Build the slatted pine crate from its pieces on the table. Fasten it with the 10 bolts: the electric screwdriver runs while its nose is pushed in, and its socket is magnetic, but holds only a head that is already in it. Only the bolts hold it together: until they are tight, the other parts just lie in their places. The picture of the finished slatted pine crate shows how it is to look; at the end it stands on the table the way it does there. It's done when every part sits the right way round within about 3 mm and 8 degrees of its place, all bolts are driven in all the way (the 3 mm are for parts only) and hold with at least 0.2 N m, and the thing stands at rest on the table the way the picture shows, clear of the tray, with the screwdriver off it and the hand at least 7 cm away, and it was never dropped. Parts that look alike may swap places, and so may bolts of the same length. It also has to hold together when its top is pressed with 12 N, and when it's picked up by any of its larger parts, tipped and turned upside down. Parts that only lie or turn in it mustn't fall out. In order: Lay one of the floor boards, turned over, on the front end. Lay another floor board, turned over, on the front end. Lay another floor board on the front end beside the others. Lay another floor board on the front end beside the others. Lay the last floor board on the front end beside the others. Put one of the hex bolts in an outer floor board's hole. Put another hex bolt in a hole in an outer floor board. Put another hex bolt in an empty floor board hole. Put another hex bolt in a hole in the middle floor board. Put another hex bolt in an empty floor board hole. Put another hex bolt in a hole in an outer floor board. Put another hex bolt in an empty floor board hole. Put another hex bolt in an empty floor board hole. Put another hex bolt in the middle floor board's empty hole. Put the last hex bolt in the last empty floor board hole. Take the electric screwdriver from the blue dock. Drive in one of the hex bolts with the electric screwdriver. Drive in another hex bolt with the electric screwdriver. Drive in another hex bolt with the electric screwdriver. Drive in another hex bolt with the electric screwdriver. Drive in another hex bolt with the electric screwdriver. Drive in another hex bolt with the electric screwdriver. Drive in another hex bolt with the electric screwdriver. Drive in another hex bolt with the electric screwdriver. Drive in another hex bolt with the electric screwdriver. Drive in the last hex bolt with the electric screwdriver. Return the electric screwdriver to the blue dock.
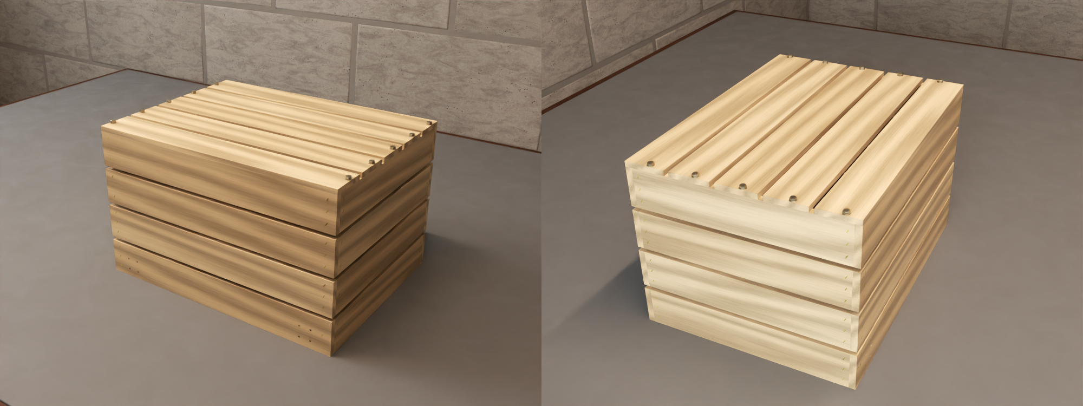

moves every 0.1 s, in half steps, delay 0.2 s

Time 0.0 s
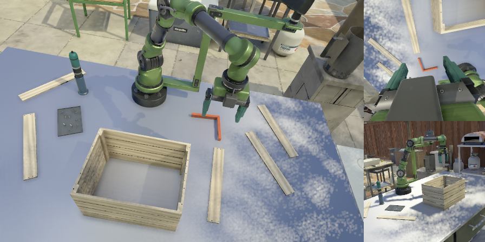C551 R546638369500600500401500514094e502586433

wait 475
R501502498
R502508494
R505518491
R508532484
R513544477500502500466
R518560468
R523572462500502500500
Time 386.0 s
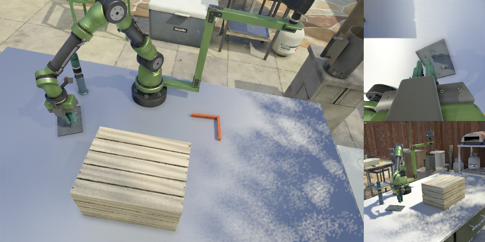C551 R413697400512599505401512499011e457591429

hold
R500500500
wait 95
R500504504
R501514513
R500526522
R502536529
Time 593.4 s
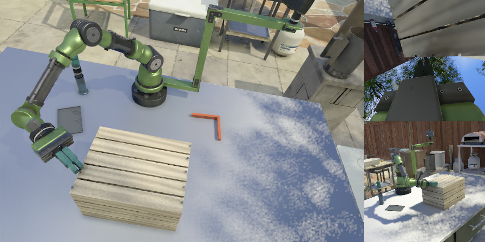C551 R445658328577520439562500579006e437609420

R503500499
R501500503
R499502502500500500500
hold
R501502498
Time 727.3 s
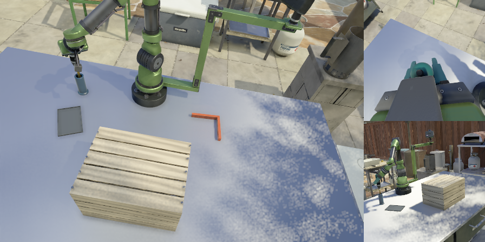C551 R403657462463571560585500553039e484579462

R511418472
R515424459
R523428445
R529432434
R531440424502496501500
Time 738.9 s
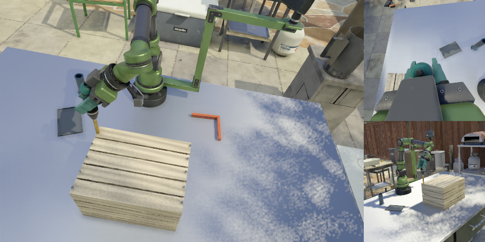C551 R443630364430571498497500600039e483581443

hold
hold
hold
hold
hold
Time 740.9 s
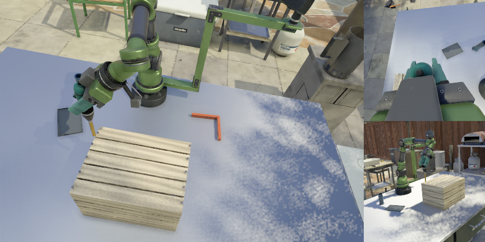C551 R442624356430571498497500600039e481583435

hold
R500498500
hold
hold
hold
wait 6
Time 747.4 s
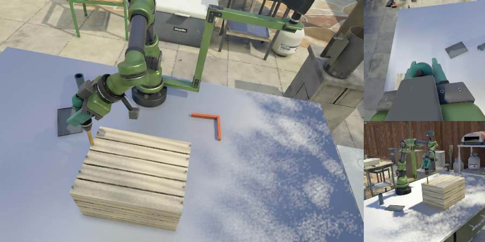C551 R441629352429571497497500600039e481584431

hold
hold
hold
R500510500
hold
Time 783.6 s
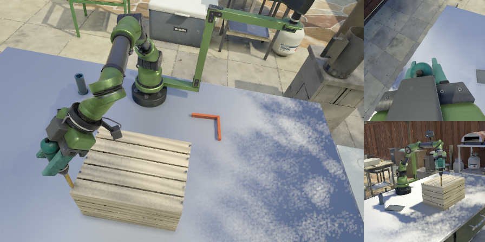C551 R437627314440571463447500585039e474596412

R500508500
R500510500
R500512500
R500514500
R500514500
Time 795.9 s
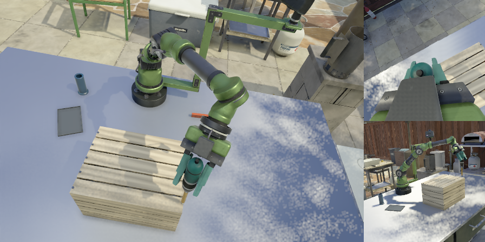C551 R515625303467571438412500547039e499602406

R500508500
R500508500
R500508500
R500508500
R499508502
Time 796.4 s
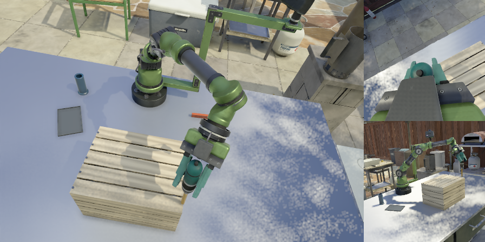C551 R515627303467571438412500547039e499601406

R499512502
R500514500
R500514500
R500516500
hold
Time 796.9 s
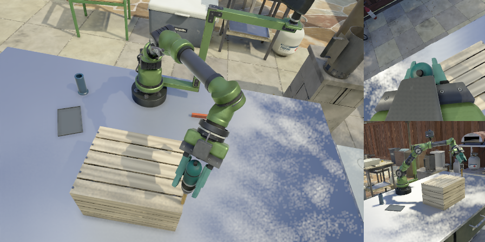C551 R515628303467570437412501547039e498601407

hold
hold
hold
hold
R503512499
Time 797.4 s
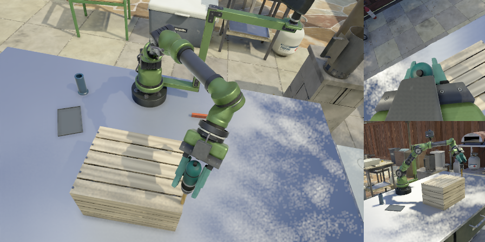C551 R515629303467570437412501547039e498601407

hold
hold
hold
hold
hold
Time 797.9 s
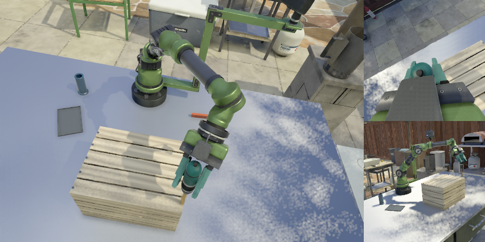C551 R515629303466570437412500547039e498601407

hold
hold
R500512500
hold
hold
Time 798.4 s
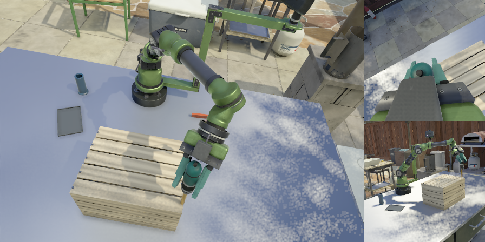C551 R515629303467570437412500547039e498601407

hold
hold
hold
hold
R503512499
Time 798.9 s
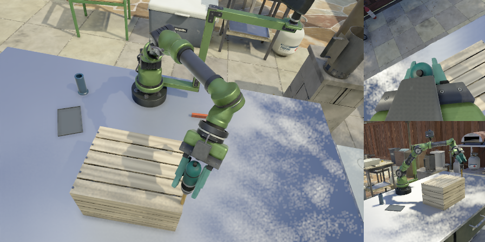C551 R515629303467570437412501547039e498600407

hold
hold
hold
hold
R500512500
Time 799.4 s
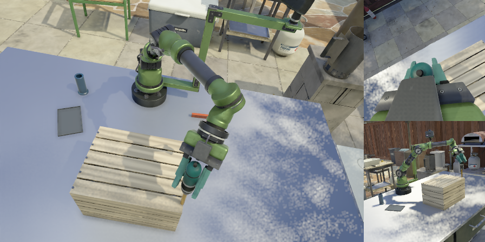C551 R515629303466570437412500547039e498601407

hold
hold
hold
hold
hold
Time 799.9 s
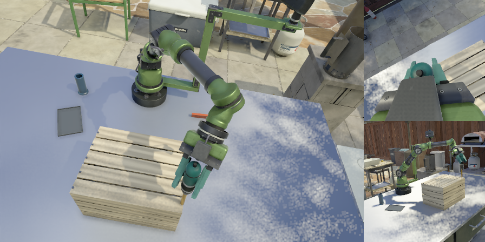C551 R515630303467570437412501547039e498600407

R503512499
hold
hold
hold
hold
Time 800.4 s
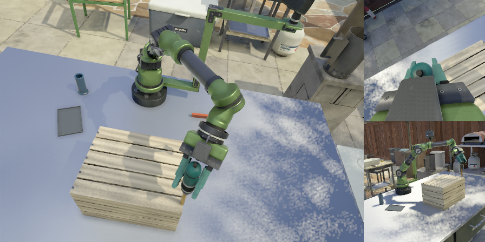C551 R515630303466570437412500547039e498601407

hold
hold
hold
R500510500
hold
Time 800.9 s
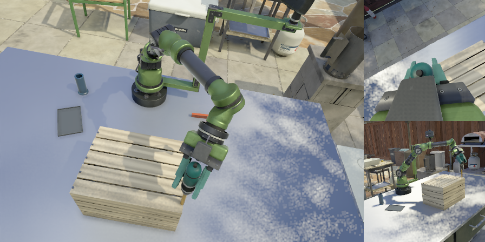C551 R515630303467570437411500547039e498601407

hold
hold
hold
hold
hold
hold
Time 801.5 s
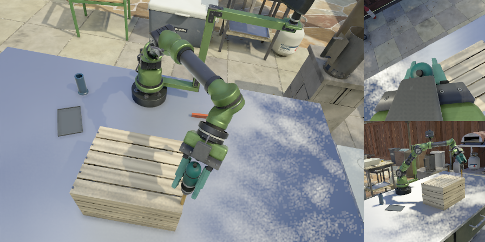C551 R515630303467570437412500547039e498600407

hold
hold
hold
R502506501
R502498501
R502490501
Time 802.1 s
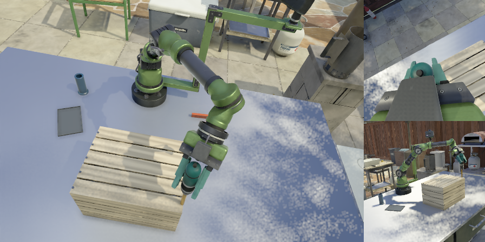C551 R515630303467570437412500547039e498601407

R500480500
R499472502
R499474502
R501484509
R501490520
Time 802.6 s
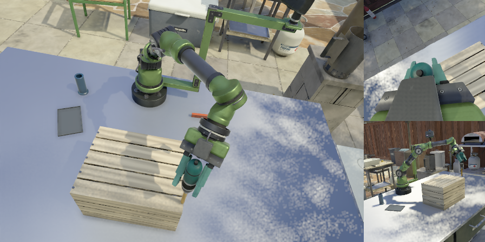C551 R515626303467571438412500547039e499601407

R504494536
R508498548e478466537
R507500545
R503504533
R502504518
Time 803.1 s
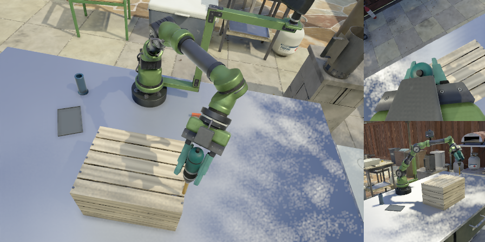C551 R516624310467570437412500547039e496596413

hold
hold
hold
hold
hold
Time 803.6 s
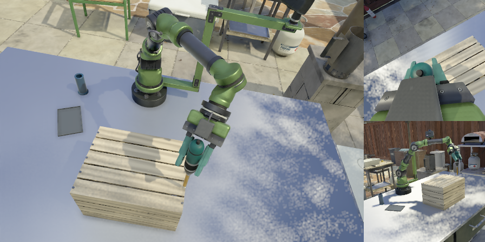C551 R516625314467571438412500547039e495593416

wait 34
R501504503
R501508503
R501508503
R502508501
R502508501
R500508500
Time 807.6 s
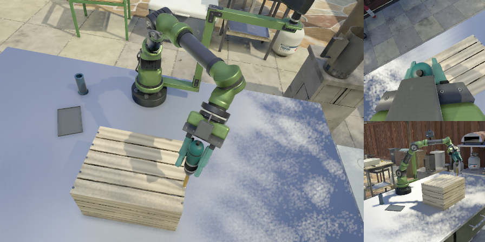C551 R517627315467571438412500547039e494593416

R499506502
R501508503
R500508500
R500510500
R500512500
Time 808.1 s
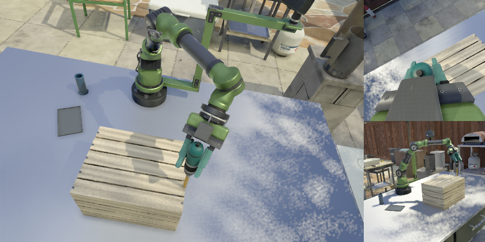C551 R517628315467571437412500547039e494593417

hold
R500510500502500501500
hold
hold
hold
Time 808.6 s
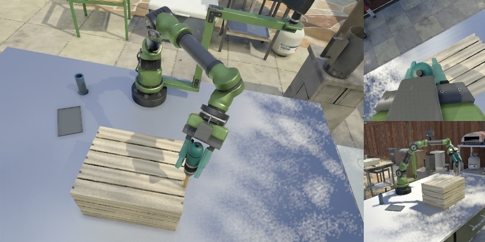C551 R517629315467570437412501547039e494592417

R500510500
hold
R500510500
hold
R500510500
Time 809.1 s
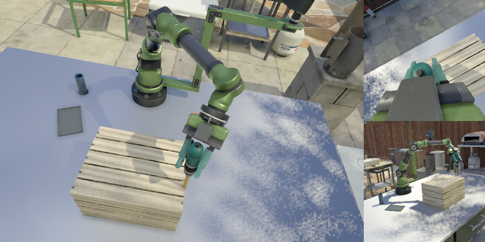C551 R517629315467570437412500547039e494592417

hold
R500510500
hold
R500510500
hold
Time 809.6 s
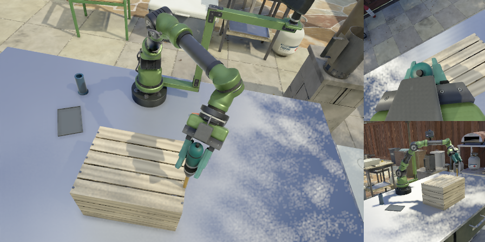C551 R517629315467570437412500547039e494592417

R500510500
hold
R500510500
hold
hold
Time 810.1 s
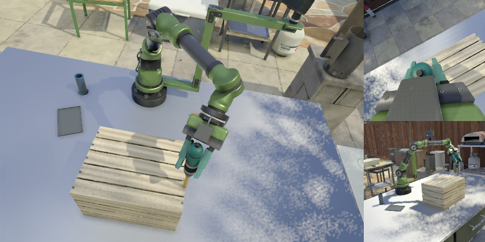C551 R517629315467570437412500547039e494592417

R500510500
hold
hold
R500510500
hold
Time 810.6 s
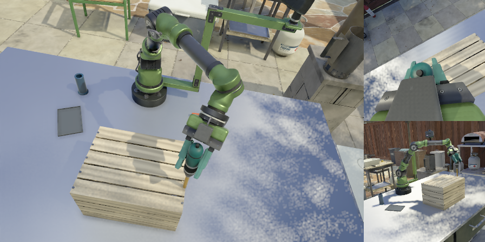C551 R517629315467570437412500547039e494592417

hold
R500510500
hold
R500510500
hold
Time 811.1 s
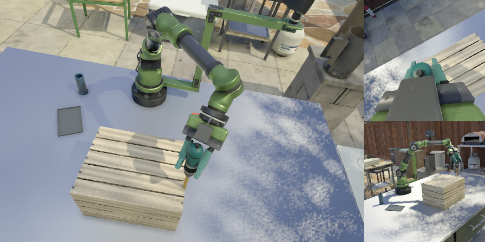C551 R517630315467571437412500547039e494593417

R500510500
hold
R500510500
hold
R500510500
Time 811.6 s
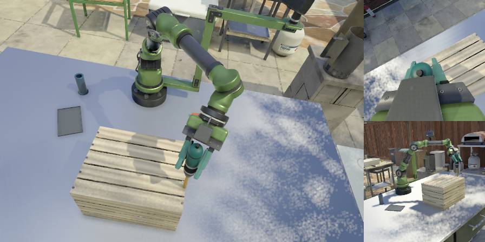C551 R517630315467571437412500547039e494593417

hold
R500510500
hold
hold
hold
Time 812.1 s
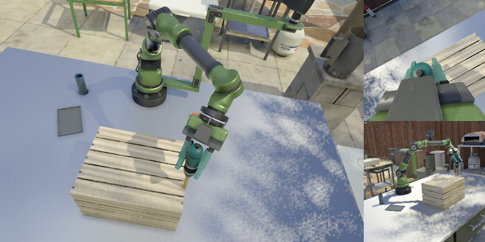C551 R517630315467571437412500547039e494593417

hold
hold
hold
hold
hold
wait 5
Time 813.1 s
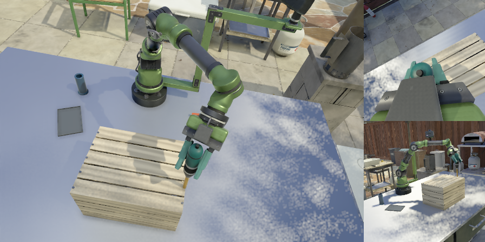C551 R517630315467571437412500547039e494593417

R500508500
R500502500
R500494500
R500484500
R501476503
R499468502
R502472505
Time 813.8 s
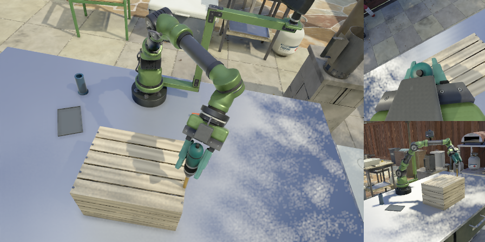C551 R517628315466571438412499547039e494593416

R503488516
R504492529
R507496545
R507500550
R504502540
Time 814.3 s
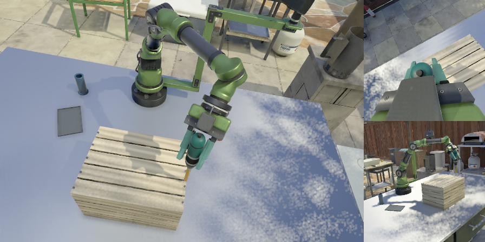C551 R517624319467571438412500547039e494591419

R501502526
hold
hold
R500500500
hold
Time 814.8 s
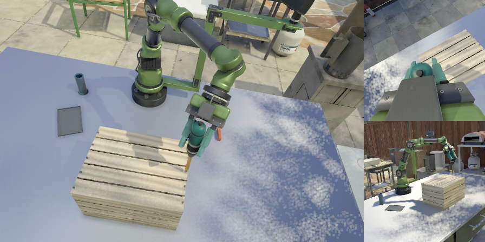C551 R518624327467571438412500547039e493587427

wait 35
R501504503
R503508503
R504510501
R502508501
R500508500
R498508499
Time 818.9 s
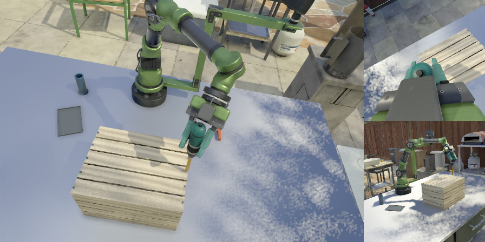C551 R519626327467571438412500547039e493587427

R500508500
R500508500
R500508500
R500510500
R501512498
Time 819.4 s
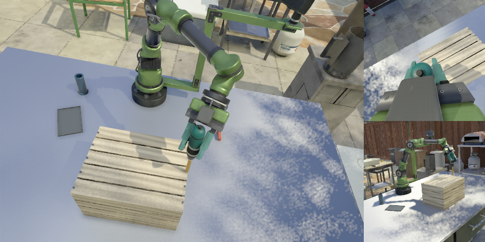C551 R519628327467571438412500547039e493587427

hold
R500510500
hold
hold
hold
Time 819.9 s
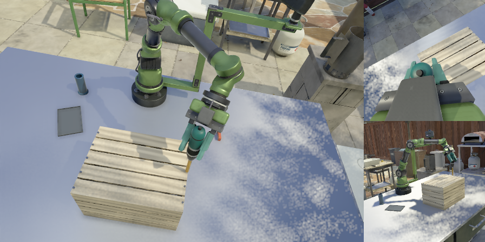C551 R519629327467571438412500547039e493587426

R501510498
hold
R500510500
hold
hold
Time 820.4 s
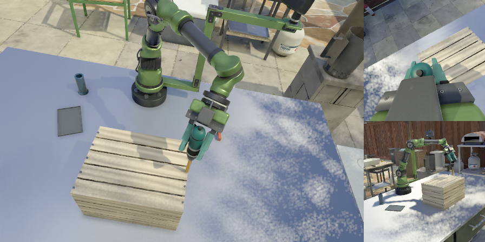C551 R519629327466571438412500547039e493587426

hold
R501510498
hold
hold
hold
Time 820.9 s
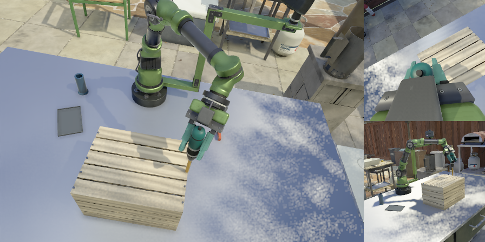C551 R519629327467571438412500547039e493587426

R500510500
hold
hold
hold
hold
